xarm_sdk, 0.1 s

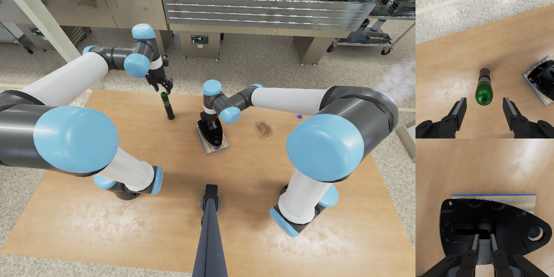R 404 29 91, 1 0 -100, -91 -41 -1, 17. L 506 290 240, 1 0 -100, -26 -97 0, 60. Camera -95 5 846, 48 4 -88, 8 -100 0
right.set_servo_cartesian([404.0, 29.2, 91.1, -179.6, 0.1, -66.0])
right.set_gripper_position(173)
left.set_servo_cartesian([505.6, 289.8, 240.0, -179.7, -0.5, -15.0])
left.set_gripper_position(598)

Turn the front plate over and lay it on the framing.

right.set_servo_cartesian([404.1, 29.1, 86.8, -179.6, 0.0, -66.0])
right.set_gripper_position(1)
